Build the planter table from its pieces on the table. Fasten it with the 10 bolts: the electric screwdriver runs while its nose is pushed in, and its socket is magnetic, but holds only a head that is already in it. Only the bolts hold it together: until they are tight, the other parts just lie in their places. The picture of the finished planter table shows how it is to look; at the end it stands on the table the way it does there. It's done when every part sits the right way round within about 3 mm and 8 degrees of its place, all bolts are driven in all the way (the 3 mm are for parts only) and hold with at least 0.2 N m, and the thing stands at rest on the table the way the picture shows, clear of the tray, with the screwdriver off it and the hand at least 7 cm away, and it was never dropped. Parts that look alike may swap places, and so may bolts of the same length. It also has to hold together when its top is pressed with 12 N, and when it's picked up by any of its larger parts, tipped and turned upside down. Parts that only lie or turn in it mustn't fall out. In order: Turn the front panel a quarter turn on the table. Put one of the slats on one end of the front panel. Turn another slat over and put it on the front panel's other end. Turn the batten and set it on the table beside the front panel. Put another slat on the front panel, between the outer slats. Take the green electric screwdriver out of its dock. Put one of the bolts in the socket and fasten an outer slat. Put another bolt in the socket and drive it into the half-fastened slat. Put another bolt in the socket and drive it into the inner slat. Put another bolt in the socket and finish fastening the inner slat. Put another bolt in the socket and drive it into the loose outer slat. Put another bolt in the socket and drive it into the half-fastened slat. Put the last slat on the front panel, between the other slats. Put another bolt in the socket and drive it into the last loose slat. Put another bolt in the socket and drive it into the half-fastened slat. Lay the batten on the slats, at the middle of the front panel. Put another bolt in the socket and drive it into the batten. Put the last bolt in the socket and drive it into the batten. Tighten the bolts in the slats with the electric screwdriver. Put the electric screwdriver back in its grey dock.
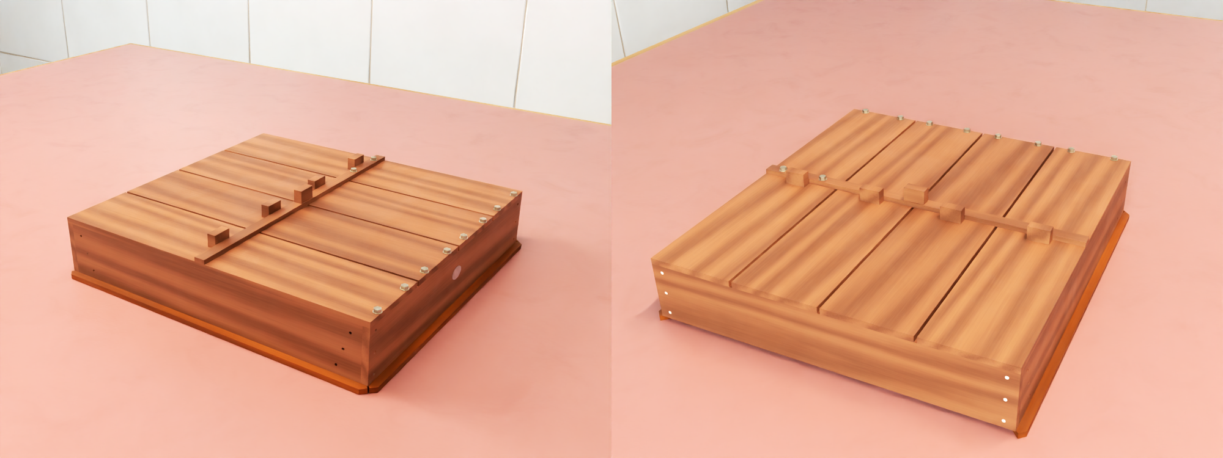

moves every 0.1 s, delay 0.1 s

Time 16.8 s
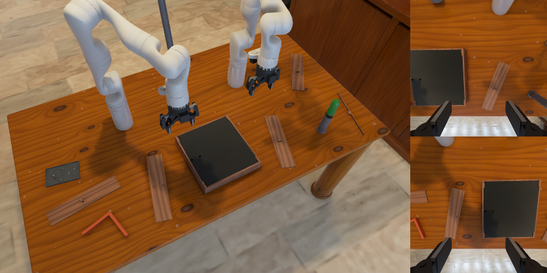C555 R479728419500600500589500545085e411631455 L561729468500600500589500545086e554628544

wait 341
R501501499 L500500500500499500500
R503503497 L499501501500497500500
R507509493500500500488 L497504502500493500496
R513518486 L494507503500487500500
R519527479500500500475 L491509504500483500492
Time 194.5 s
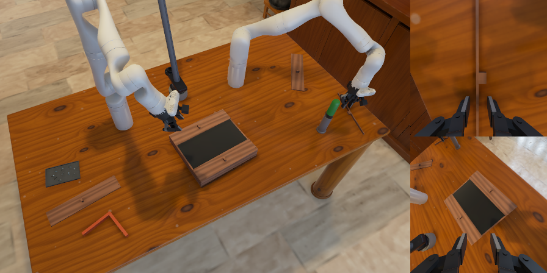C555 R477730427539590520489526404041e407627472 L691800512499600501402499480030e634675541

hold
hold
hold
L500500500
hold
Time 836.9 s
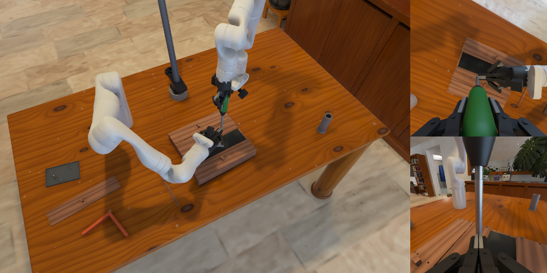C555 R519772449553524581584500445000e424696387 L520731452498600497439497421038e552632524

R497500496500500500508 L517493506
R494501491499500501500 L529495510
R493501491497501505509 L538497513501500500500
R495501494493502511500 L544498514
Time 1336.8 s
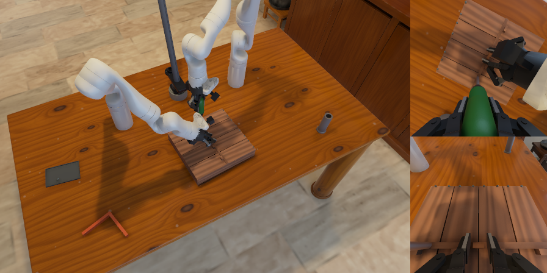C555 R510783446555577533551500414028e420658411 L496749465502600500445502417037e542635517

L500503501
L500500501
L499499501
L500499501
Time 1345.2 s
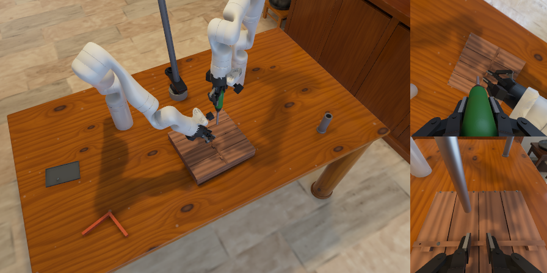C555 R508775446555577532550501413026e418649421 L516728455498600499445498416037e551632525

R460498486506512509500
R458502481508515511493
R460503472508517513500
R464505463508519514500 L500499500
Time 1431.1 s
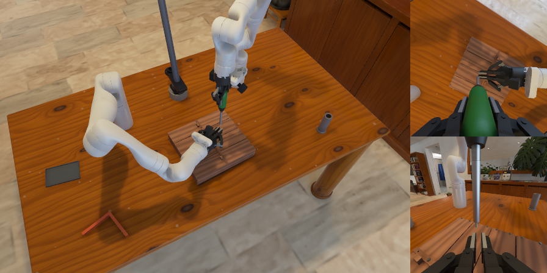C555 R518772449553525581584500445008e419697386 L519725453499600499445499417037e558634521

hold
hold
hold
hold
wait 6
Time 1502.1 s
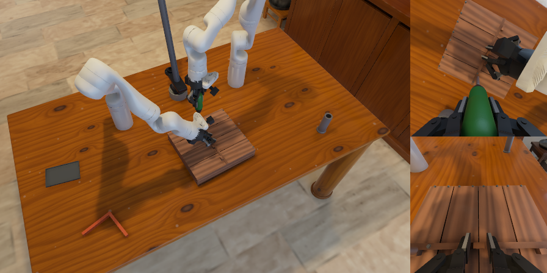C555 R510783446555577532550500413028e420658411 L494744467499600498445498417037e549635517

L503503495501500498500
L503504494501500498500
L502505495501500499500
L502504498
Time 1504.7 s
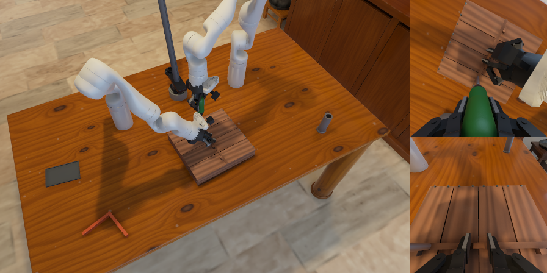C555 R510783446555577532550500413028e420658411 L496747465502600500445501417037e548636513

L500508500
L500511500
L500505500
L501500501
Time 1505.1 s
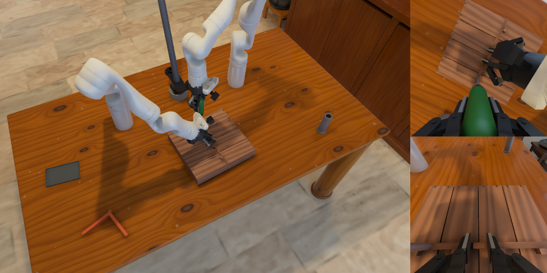C555 R510783446555577532550500413028e420658411 L496749465502600500445501416037e548637512

L500498501
L500498501
L500499500
hold
hold
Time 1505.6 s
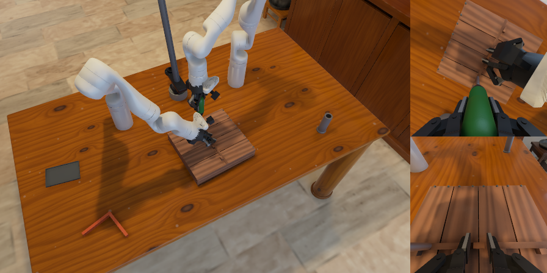C555 R510783446555577532550500413028e420658411 L496748465502600500445501417037e548636513

hold
hold
hold
hold
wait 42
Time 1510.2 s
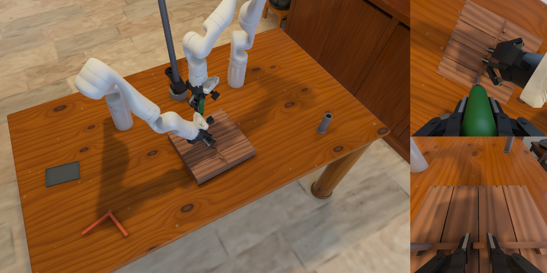C555 R510783446555577532550500413028e420658411 L496748465502600500445501417037e548636513

hold
hold
hold
hold
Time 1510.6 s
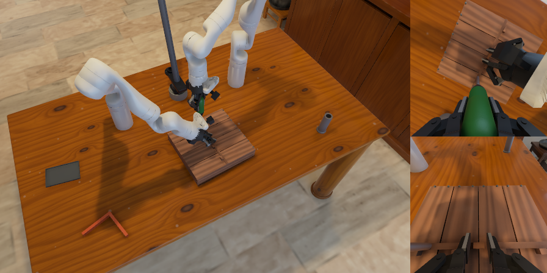C555 R510783446555577532550500413028e420658411 L496748465502600500445501417037e548636513

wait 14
L500498500
L500496500
L500492500
L500488500
L504488504
L509488511
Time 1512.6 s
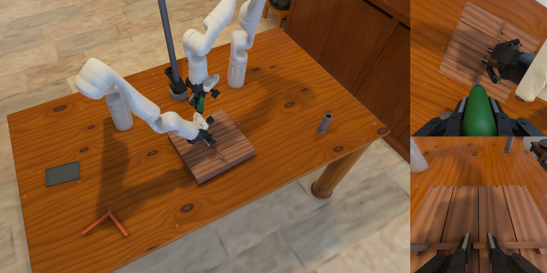C555 R510783446555577532550500413028e420658411 L496745465501600500445501417037e549636514

L517490520e510490525
L525493529
L531497536
L532498538
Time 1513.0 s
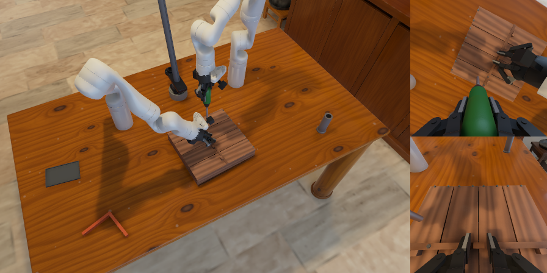C555 R510783446555577532550500413028e420658411 L505741475501600500445501417037e552632526

L532500538
L530502536501500499500
L523505528
L515507517
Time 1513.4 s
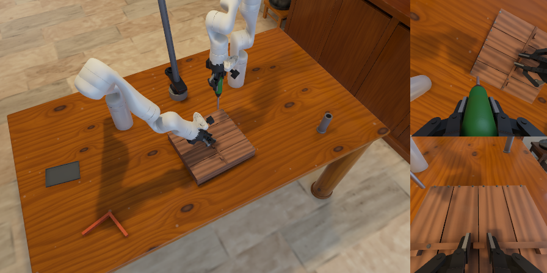C555 R510783446555577532550500413028e420658411 L518742491502600500445501417037e551627550

L509507508
L504505503
hold
hold
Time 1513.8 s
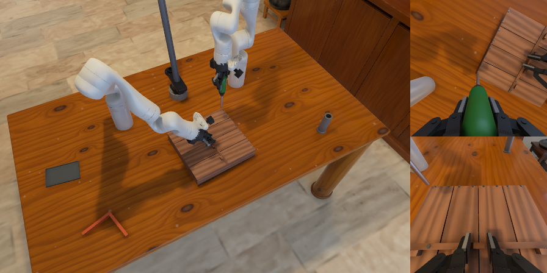C555 R510783446555577532550500413028e420658411 L521745494502600500445501417037e549626555

hold
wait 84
L501501499
L503502498
L505503497
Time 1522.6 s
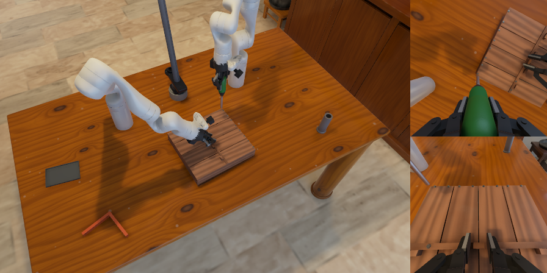C555 R510783446555577532550500413028e420658411 L521746494502600500445501417037e550627555

L505504497
L503504498
L501502499
L500500499
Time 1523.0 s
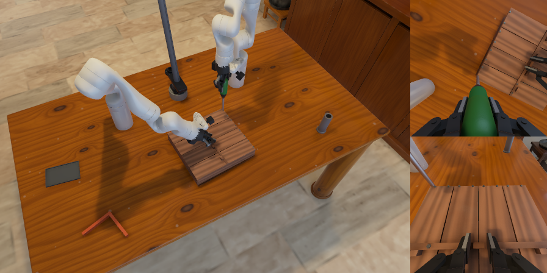C555 R510783446555577532550500413028e420658411 L523748493502600501445502417037e550627553

L500500500
hold
hold
hold
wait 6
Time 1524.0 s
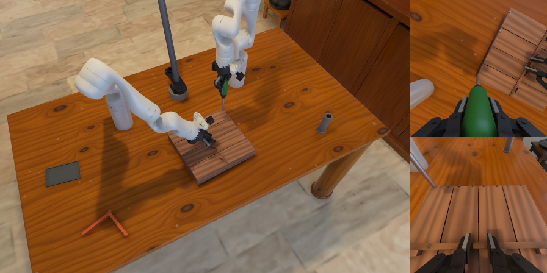C555 R510783446555577532550500413028e420658411 L523748493502600500445502417037e551627553

hold
hold
hold
hold
hold
L501499500
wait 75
L500501500
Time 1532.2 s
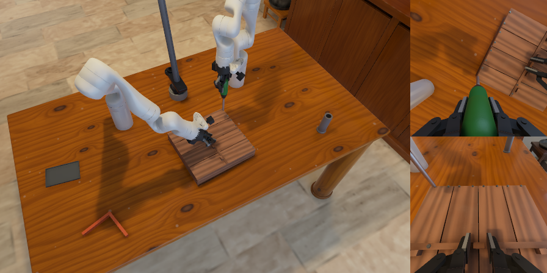C555 R510783446555577532550500413028e420658411 L523748493502600500445502417037e551627553

hold
L500502500
L500505500
L500510501
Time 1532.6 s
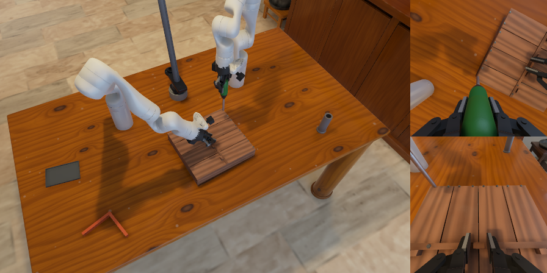C555 R510783446555577532550500413028e420658411 L523749493503600500445502417037e551627552

hold
L500501501500500501500
L500497501
L500497501
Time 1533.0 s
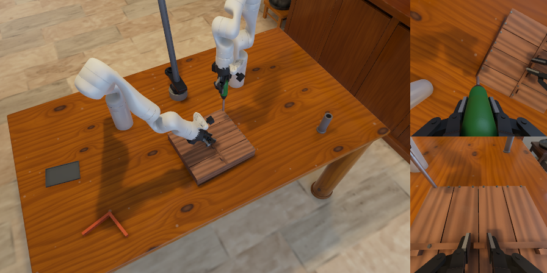C555 R510783446555577532550500413028e420658411 L523749493503600500445501416037e551627552

hold
hold
hold
hold
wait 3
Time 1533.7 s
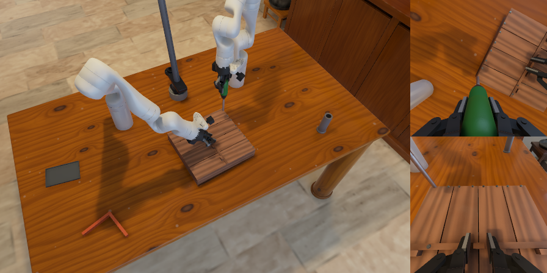C555 R510783446555577532550500413028e420658411 L524749493502600500445501417037e550627553

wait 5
L499504500
L499509501
L499506500
L500499500
L500497500
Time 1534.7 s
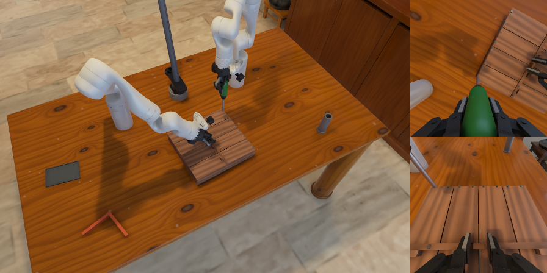C555 R510783446555577532550500413028e420658411 L523750493503600500446501416037e551627551

L500497500
hold
hold
hold
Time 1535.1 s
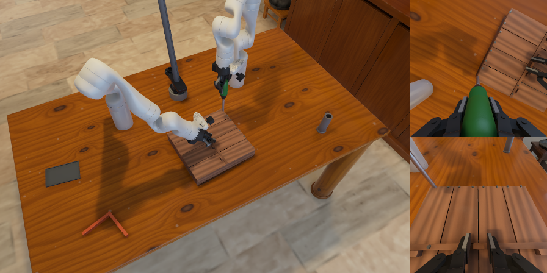C555 R510783446555577532550500413028e420658411 L523749493502600500445501417037e551627552

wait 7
L500501500
L500507500
L500510501
L500503501
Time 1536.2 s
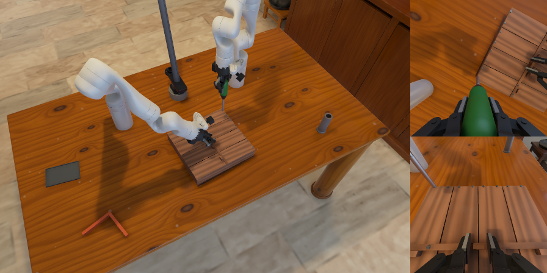C555 R510783446555577532550500413028e420658411 L523750493502600500445502417037e551627551

L500498501
L500497500
L500497500
hold
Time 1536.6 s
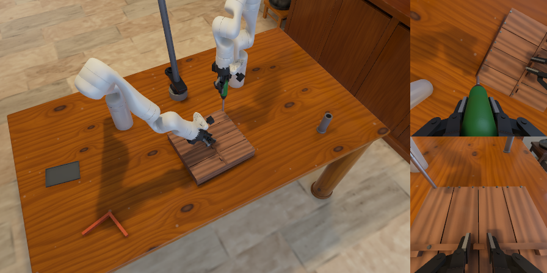C555 R510783446555577532550500413028e420658411 L523749493502600500445501417037e551627552

hold
hold
hold
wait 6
L500501500
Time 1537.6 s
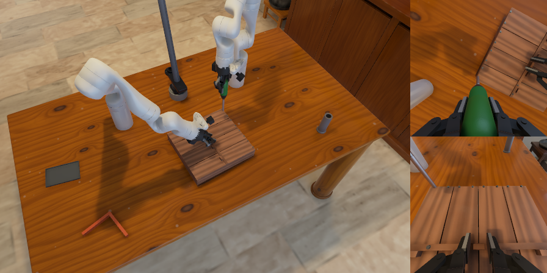C555 R510783446555577532550500413028e420658411 L523749493502600500445501417037e551627552

L500506500
L500509501
L501503501
L501498502
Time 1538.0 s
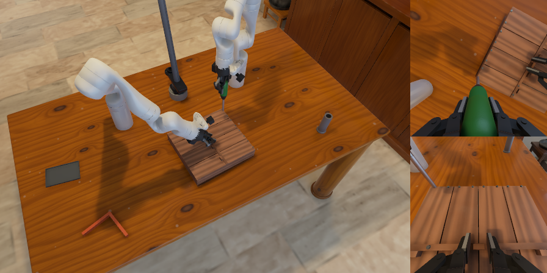C555 R510783446555577532550500413028e420658411 L523750492502600500445502416037e551627551

L500496502
L500497501
L500497500
hold
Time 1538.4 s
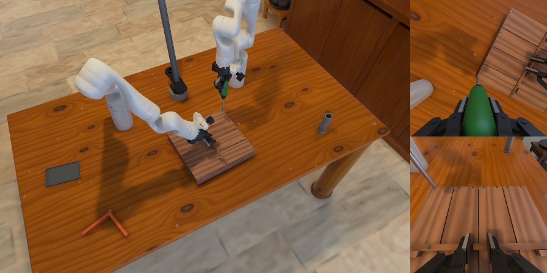C555 R510783446555577532550500413028e420658411 L523749493502600500445501417037e550627553

hold
hold
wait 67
L500498501
L501497501
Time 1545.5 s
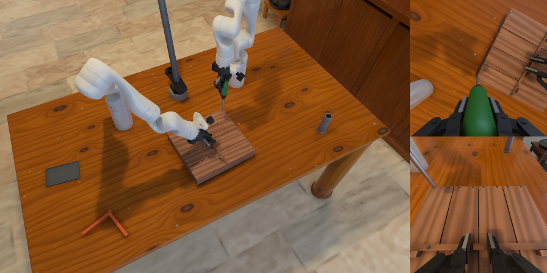C555 R510783446555577532550500413028e420658411 L523749493502600500445501417037e550627553

L500495500
L500494500
L501493498
L503494495
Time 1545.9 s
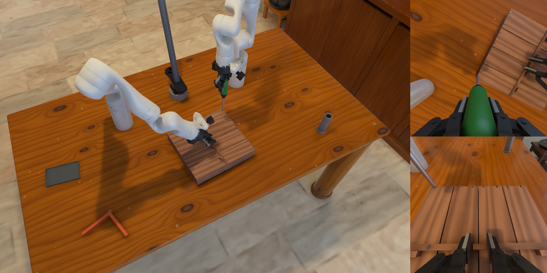C555 R510783446555577532550500413028e420658411 L523747493502600500445501417037e550627554

L506495489
L509498484
L510501482
L508503485
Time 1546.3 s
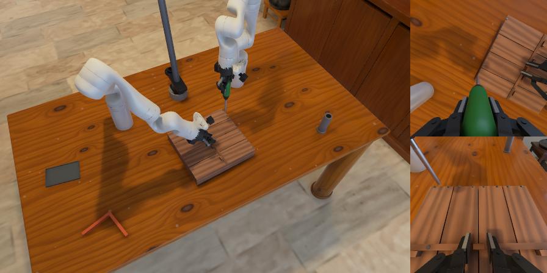C555 R510783446555577532550500413028e420658411 L526746488502600500445501417037e551627551

L505503491
L502502496
L500501499
hold
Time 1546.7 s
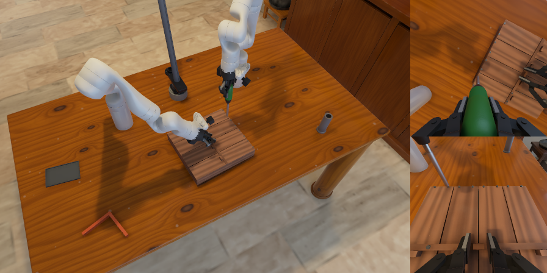C555 R510783446555577532550500413028e420658411 L528748484502600500445501417037e553627546

hold
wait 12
L500499499
hold
L501499498
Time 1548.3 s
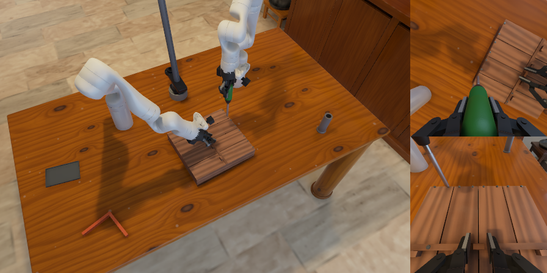C555 R510783446555577532550500413028e420658411 L528748484502600500445501417037e553627546

L501499499
hold
hold
hold
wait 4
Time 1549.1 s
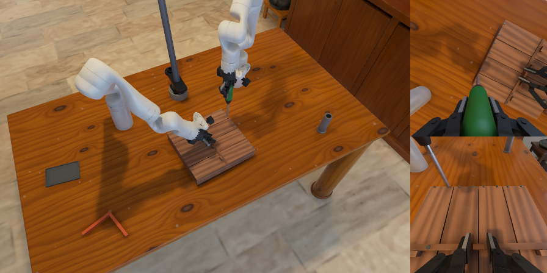C555 R510783446555577532550500413028e420658411 L528748484502600500445501417037e553627546

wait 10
L500500500
L500501500
L500501500
L500502500
L500507501
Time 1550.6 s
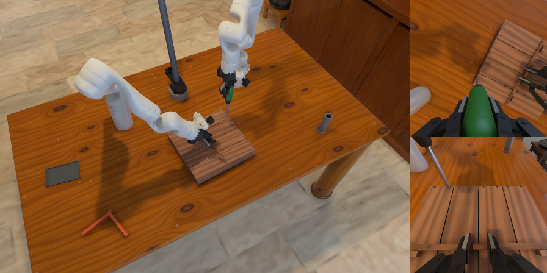C555 R510783446555577532550500413028e420658411 L528748484502600500445501417037e554627545

L500511501
L500506501
L501501501
L502499502
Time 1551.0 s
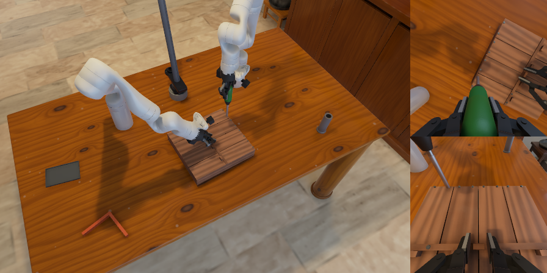C555 R510783446555577532550500413028e420658411 L528749483501600500445501417037e554628544

L502498501
hold
hold
hold
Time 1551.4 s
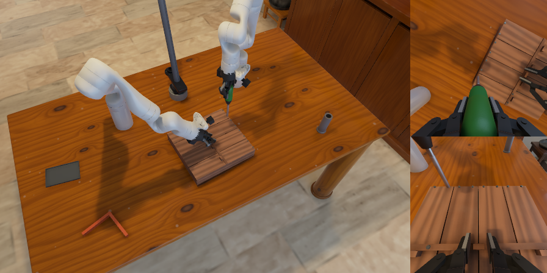C555 R510783446555577532550500413028e420658411 L528749484502600500445501417037e554627545

hold
hold
hold
hold
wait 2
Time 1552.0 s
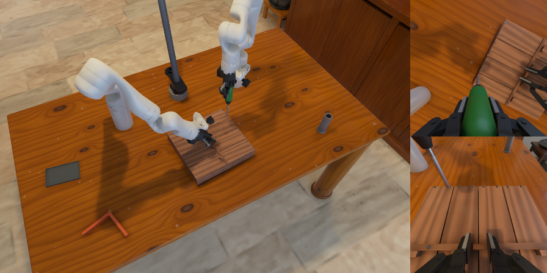C555 R510783446555577532550500413028e420658411 L528749484502600500445501417037e554627545

hold
L500502500
L500508500
L500509500
L500502500
L500499500
